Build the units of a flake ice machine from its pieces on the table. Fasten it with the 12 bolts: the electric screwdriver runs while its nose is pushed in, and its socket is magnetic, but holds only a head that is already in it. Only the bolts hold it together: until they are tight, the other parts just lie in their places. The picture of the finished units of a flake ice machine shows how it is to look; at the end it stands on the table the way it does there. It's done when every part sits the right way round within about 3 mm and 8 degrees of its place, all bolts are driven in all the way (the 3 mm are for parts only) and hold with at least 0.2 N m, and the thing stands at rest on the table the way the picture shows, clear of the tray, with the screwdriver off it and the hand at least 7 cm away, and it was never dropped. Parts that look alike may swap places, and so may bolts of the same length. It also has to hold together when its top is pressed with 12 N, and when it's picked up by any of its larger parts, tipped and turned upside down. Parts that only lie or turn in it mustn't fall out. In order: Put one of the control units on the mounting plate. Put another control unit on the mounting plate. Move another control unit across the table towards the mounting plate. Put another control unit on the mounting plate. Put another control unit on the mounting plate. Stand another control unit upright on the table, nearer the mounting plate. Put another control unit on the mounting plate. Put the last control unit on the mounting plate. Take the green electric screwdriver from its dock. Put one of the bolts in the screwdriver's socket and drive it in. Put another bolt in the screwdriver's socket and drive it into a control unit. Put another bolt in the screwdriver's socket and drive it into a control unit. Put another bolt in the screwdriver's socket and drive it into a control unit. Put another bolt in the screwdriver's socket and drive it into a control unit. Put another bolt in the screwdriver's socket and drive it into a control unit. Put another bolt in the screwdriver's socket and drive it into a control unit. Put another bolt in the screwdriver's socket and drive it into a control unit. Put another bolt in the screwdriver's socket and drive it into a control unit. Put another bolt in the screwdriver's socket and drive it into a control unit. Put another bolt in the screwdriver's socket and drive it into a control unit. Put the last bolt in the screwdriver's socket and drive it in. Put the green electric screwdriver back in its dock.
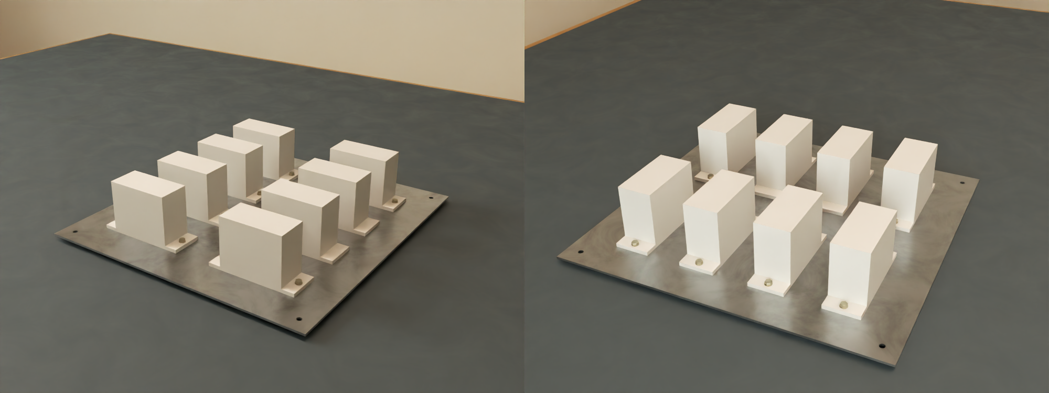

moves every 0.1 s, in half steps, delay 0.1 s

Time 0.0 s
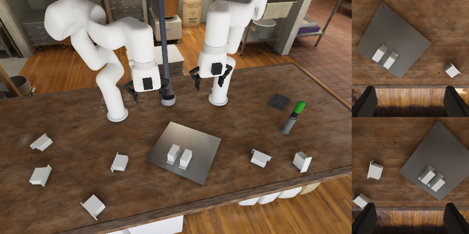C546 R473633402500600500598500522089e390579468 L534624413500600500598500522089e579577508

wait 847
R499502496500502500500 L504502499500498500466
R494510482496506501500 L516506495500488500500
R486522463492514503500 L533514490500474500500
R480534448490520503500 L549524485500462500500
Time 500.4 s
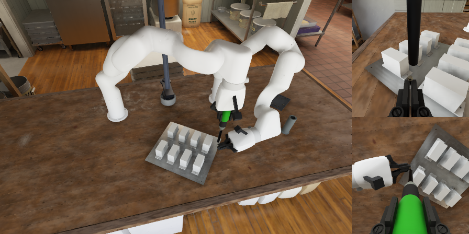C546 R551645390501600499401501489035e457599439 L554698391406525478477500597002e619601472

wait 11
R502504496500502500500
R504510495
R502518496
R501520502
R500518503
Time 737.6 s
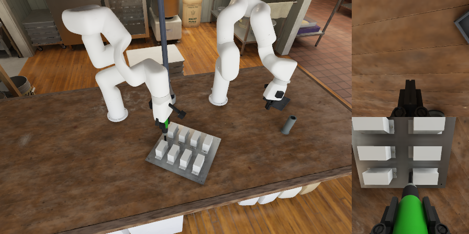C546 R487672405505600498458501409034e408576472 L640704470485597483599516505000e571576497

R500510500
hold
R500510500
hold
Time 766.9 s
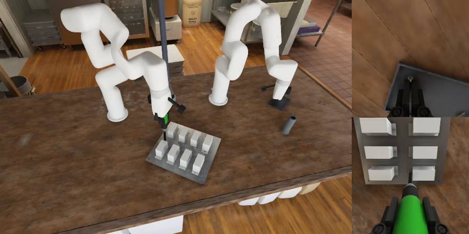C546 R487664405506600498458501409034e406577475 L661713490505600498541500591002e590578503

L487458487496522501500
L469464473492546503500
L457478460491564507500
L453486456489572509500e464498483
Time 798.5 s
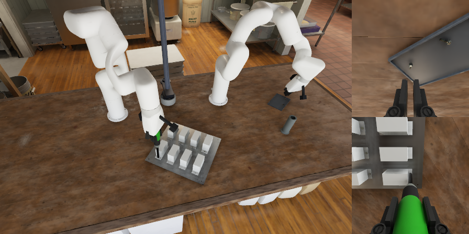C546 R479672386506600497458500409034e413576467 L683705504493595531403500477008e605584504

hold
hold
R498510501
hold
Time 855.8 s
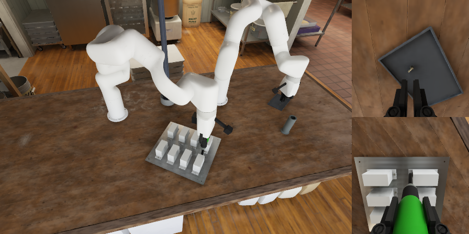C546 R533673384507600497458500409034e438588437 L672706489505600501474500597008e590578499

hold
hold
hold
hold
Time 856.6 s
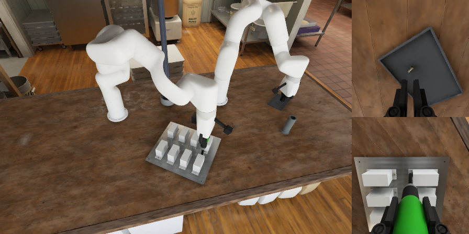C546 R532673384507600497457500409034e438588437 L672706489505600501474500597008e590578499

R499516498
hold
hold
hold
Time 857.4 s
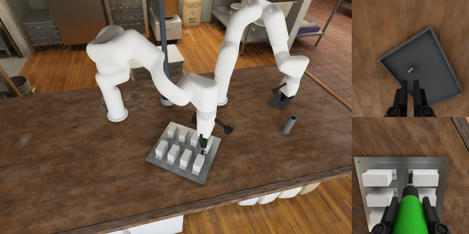C546 R533673383507600497458500409034e438588437 L672706489505600501474500597008e590578499

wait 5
R498510501
R498502501
R498492501
R498486501
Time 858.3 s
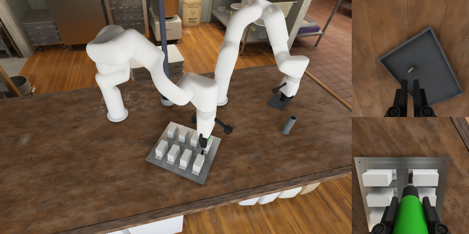C546 R532672384507600497458500409034e438587437 L672706489505600501474500597008e590578499

R498478501
R502466499
R500464497
R499474498
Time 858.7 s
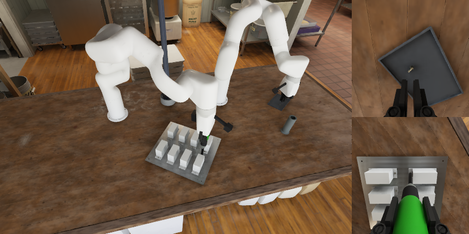C546 R532668384508600496457500410034e437587438 L672706489505600501474500597008e590578499

R500482500
R502488499
R500496500
hold
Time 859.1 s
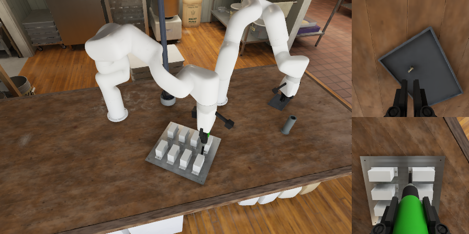C546 R532665384507600497457500409034e436586439 L672706489505600501474500597008e590578499

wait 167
L500500500500500500503
L500502500500504497500
L502502499501510494500
L502504499503518490500
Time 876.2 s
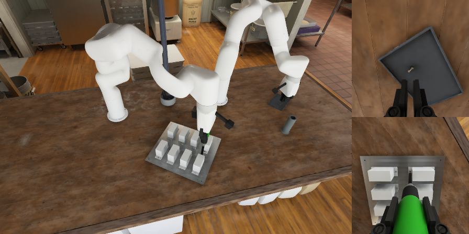C546 R532665384507600497457500409034e436586439 L672706489506600502475500597008e590578499

L503506498502524486500
L500516497502522486500
L502522499501518489500
L499528498501512492500
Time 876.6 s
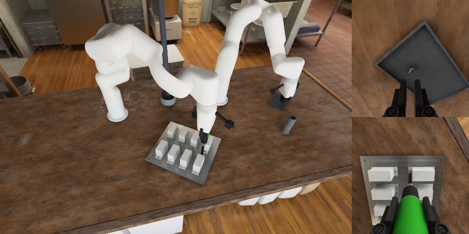C546 R532665383507600497457500410034e436586439 L672707489515599501490500600011e589578499

L500524500
L500516500
L502508499500500500500
L500506500
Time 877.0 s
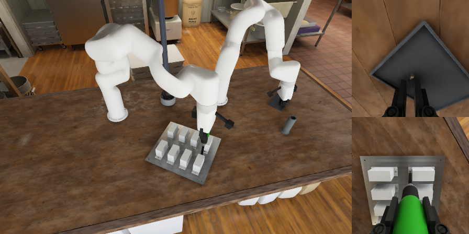C546 R532665384507600497457500409034e436586439 L672712488518598501496500600011e593580498

L502504499
hold
hold
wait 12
L500502500
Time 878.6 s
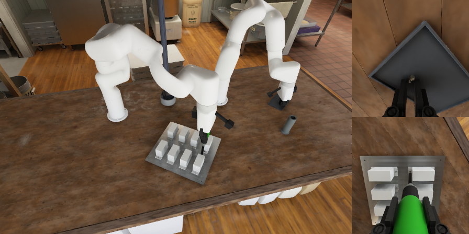C546 R532665384507600497457500409034e436586439 L672713488518598501496500600011e594580498

L500500500
L498500501
hold
L498502501
L500504500
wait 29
L500504500500500500495
L500504500500500500495
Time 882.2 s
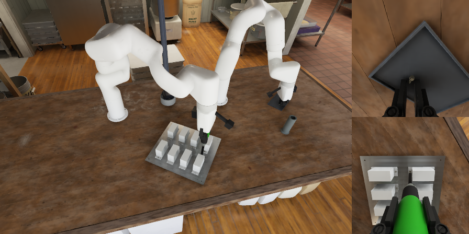C546 R532665384507600497457500409034e436586439 L672713488518598501496500600011e594580498

L500504500500500500495
L498504501500500500491
hold
hold
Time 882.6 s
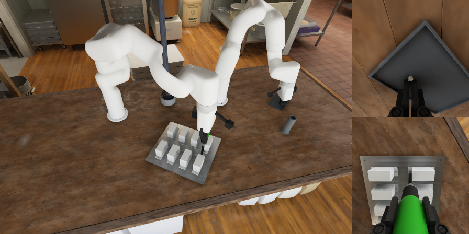C546 R532665383507600497457500409034e436586439 L672713488518598501496500600002e594580498

hold
hold
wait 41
L497498500
L496480498
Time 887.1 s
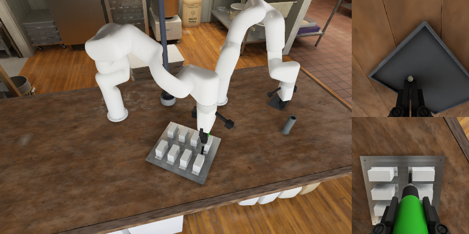C546 R532665383507600497457500409034e436586439 L672713488518598501496500600002e594580498

L490460490500500503500
L470456470497498510500
L439470451495496516500
L422482439495494519500
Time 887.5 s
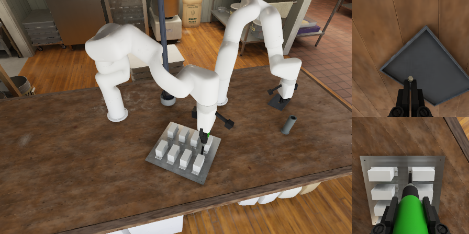C546 R532665383507600497457500410034e436586439 L669707485515599500495501600002e586578500

L419490434492494522500
L416494431491496525500
L413496431492496526500
L409496429492496526500
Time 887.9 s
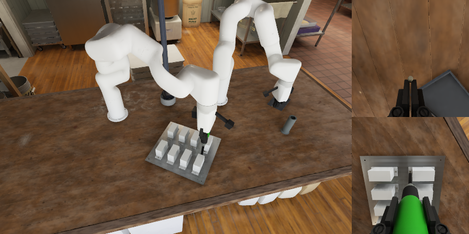C546 R532665384507600497457500409034e436586439 L652704472500600495491505599002e576576501

L410498430492496526500
L416498431492496526500
L414496428494496528500
L418494430494496528500
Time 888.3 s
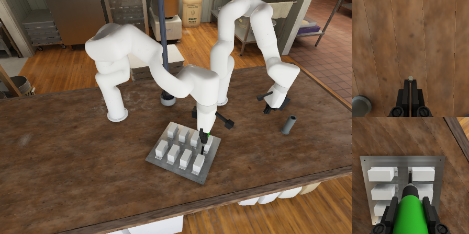C546 R532665383507600497457500410034e436586439 L632703456482598490486508599002e573576502

L416496428492498529500
L416496431492498529500
L414492428492498529500
L415492427493498531500
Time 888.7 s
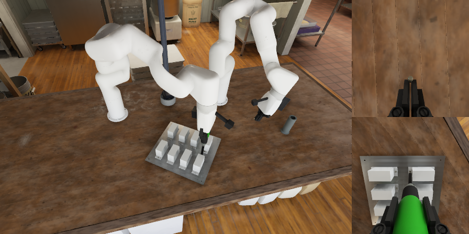C546 R532665384507600497457500409034e436586439 L614702441463592485482509598002e574576499

R500492500 L419496428495498532500
R500476500 L415496429495498532500
R503452500 L413496431495498532500
R505428504 L413496431495500532500
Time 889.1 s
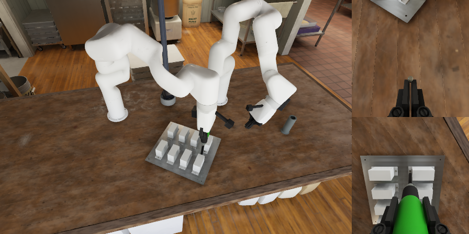C546 R532663384507600497457500410034e436586439 L596701426444580481479508597002e579577493

R509420505500504500500 L415496429496500534500
R519432505500514500500 L416494428496500534500
R529450508501526502500 L416494428496500534500e541524445
R535466509501532502500 L419496428497500532500
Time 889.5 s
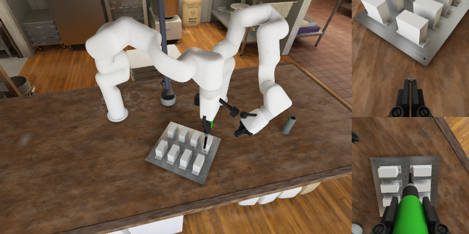C546 R535647385508600496453500412034e437586440 L577699411426564480478505597002e585580482

R537472509500534500500 L422496432499500531500
R535480509500534500500 L433496443498502527500
R533484510500536500500 L443496453498500524500
R531484511500536500500 L457498465499500518500
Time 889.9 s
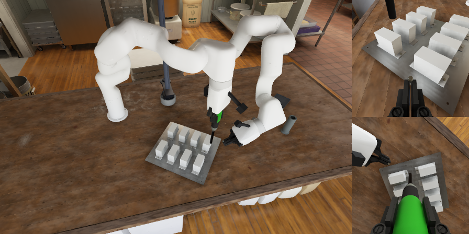C546 R542642386506600495433500426034e444590438 L561698397413546480479501598002e593586471

R529486511498534501500 L469498476499500511500
R526488508498532501500 L486498485498498507500
R523492510500530500500 L498500497
R517506509500524500500
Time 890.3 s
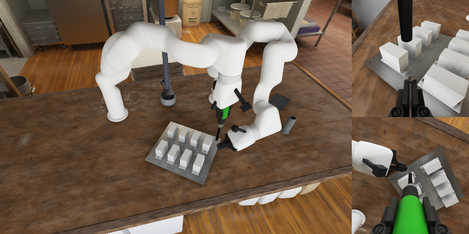C546 R548639389504600494416500446034e451595438 L554698391409537480478500598002e595590466

R512522506498516501500
R506532505498508501500 L500500500
R502528503
R499512498
